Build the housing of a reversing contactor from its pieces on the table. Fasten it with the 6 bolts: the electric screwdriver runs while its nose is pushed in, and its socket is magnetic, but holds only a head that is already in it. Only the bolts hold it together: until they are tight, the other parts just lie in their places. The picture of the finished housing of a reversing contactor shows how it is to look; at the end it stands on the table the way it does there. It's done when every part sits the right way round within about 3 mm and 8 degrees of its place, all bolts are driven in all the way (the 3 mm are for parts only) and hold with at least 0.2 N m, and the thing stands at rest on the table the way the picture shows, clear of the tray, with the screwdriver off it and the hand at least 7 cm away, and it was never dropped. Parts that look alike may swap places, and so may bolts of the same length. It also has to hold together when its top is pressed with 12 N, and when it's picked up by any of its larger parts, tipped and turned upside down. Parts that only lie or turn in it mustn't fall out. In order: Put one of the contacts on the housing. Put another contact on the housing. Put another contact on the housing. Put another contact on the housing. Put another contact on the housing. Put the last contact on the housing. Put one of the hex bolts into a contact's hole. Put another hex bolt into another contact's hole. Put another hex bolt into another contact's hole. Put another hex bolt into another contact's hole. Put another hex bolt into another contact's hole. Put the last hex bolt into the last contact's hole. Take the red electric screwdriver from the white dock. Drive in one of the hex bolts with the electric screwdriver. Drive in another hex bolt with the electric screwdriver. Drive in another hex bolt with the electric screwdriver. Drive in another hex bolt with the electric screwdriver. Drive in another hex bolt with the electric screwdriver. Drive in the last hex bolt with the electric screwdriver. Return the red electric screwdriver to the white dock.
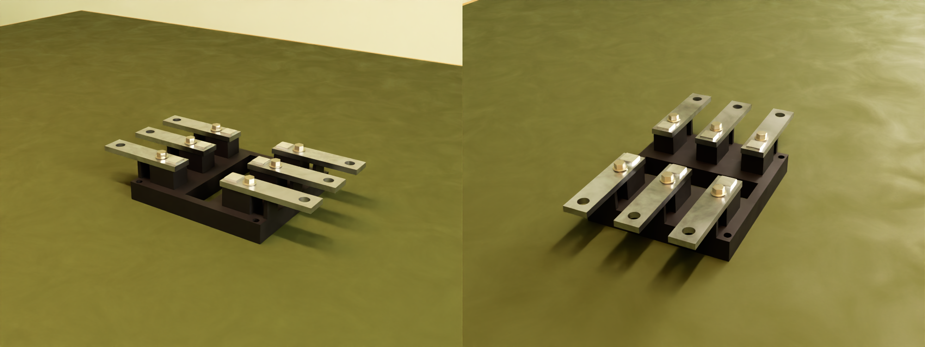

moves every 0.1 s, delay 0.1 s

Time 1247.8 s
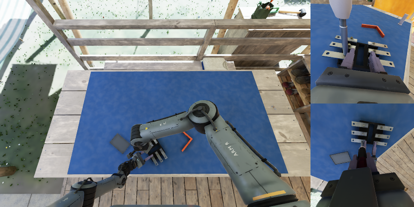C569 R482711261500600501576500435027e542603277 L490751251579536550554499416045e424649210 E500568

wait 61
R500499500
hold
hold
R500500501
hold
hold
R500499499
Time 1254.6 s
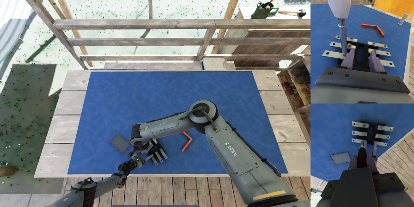C569 R482711261500600501576500435027e542603277 L490751251579536550554499416045e424649210 E500568

hold
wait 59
R500501499
R500504499
R500505500
R500505500
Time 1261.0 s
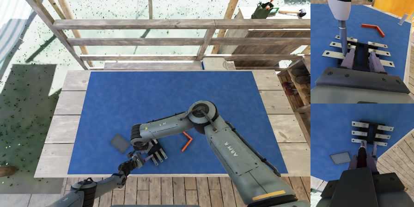C569 R482712261500600501576500435027e542603276 L490751251579536550554499416045e424649210 E500568

hold
R501504499
R501504499
R500504500
R500504500
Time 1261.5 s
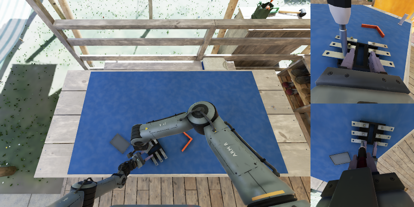C569 R482713261500600501576500436027e542604276 L490751251579536550554499416045e424649210 E500568

R501504500
R501505499
hold
hold
R501505500
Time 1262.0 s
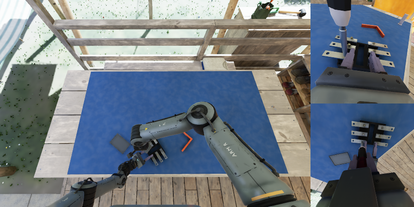C569 R482714261500600501576500436027e542604276 L490751251579536550554499416045e424649210 E500568

hold
hold
R501505499
hold
R501505499
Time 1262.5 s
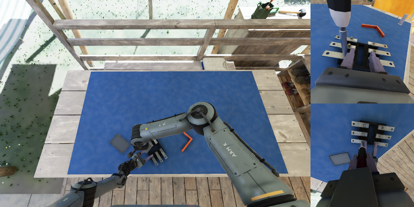C569 R482714261500600501576500436027e542605276 L490751251579536549554498416045e424649210 E500568

hold
R501505500
hold
R501505499
R501505499
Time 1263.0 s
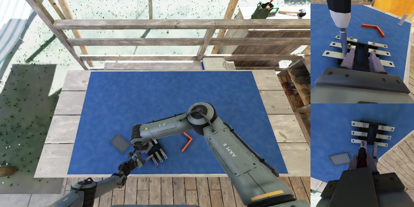C569 R482715261500600500577500436027e542605276 L490751251579536549554499416045e424649210 E500568

hold
R501506500
hold
hold
hold
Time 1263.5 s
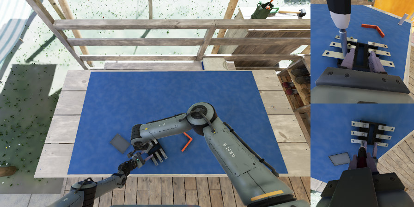C569 R482715261500600500577500436027e541605276 L490751251579536549554499416045e424649210 E500568

R501506499
hold
hold
hold
R501506499
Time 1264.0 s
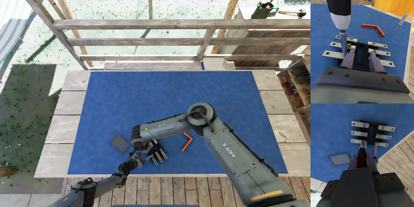C569 R482715261500600501577500436027e541605275 L490751251579536549554499416045e424649210 E500568

hold
hold
R501506500
hold
hold
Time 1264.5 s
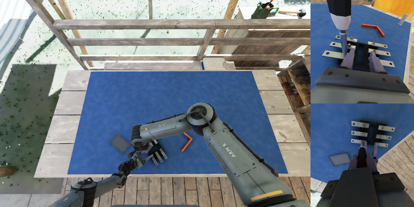C569 R482715261500600501577500436027e541605275 L490751251579536550554499416045e424649210 E500568

hold
Re486486504
hold
hold
hold
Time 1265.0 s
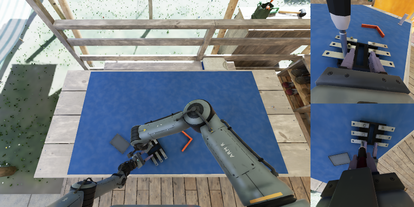C569 R482715261501600500577500436027e538601277 L490751251579536549554498416045e423649210 E500568

hold
hold
hold
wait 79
R501504499
R501502499e504505498
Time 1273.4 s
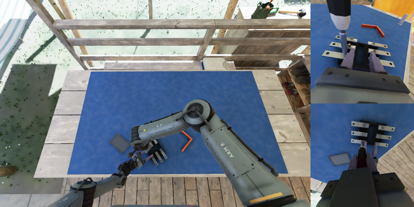C569 R482715261500600501576500436027e538600277 L490750251579536550554499416045e423649210 E500568

R501499499
R501497499e507505499
R501496499
R501494499
R500492500
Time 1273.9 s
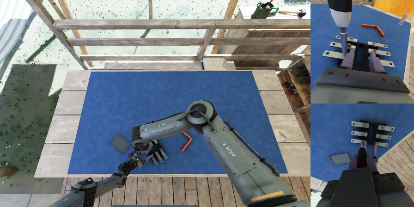C569 R482714261500600501576501435027e541603277 L490751251579536550554499416045e424649210 E500568

R500493500
hold
hold
hold
hold
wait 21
